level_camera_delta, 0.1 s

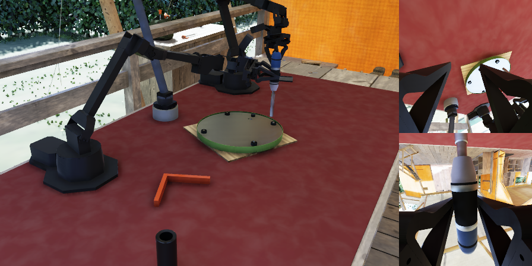R 258 371 1236, 95 12 -28, 28 -1 96, 31. L 301 399 1506, -8 94 -34, 31 -30 -90, 44. Camera 589, 0 43 90, 100 0 0

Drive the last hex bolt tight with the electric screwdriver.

R483490467501505500495
